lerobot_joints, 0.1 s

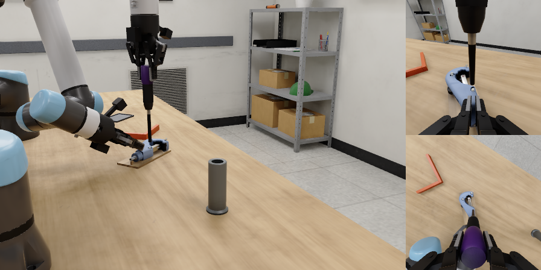R joints 36 9 94 103 90 6, 429 9 1016, 0 0 -100, 50 -87 0, 34. L joints 61 34 121 170 147 73, 380 -10 818, 80 29 -53, 34 -94 0, 6. Camera 148 -1066 1163, 37 89 -29, 92 -38 0
{"right_j1.pos": 35.6, "right_j2.pos": 9.1, "right_j3.pos": 93.8, "right_j4.pos": 103.0, "right_j5.pos": 90.1, "right_j6.pos": 5.6, "right_grip.pos": 40, "left_j1.pos": 60.6, "left_j2.pos": 34.0, "left_j3.pos": 121.0, "left_j4.pos": 169.5, "left_j5.pos": 147.1, "left_j6.pos": 72.6, "left_grip.pos": 7}

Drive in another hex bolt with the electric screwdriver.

{"right_j1.pos": 35.6, "right_j2.pos": 11.0, "right_j3.pos": 91.0, "right_j4.pos": 102.1, "right_j5.pos": 90.1, "right_j6.pos": 5.6, "right_grip.pos": 0, "left_j1.pos": 60.5, "left_j2.pos": 34.2, "left_j3.pos": 121.1, "left_j4.pos": 169.8, "left_j5.pos": 146.7, "left_j6.pos": 72.4, "left_grip.pos": 9}
